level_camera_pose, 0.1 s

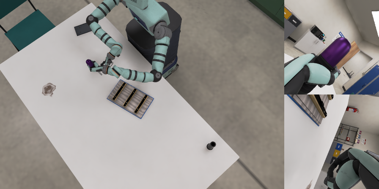R -398 1769 869, -83 55 -4, 2 -4 -100, 0, tips 15 34 90, 16 43 91, 5 37 59. L -426 1531 807, -62 -6 78, 78 -4 62, 0, tips 30 -51 87, 17 -29 66, 5 -25 63. Base. Camera 1909, -4 94 34, 100 5 0
R401942467417555496502496400000t500500500i500500500m500500500 L394883452438494578578496562000t500500500i500500500m500500500 B500500500

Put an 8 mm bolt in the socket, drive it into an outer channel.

R405939457414549487514499401000t500501500i500499500m500500499 L390882457439495579579493561000t498489494i501492476m500489480
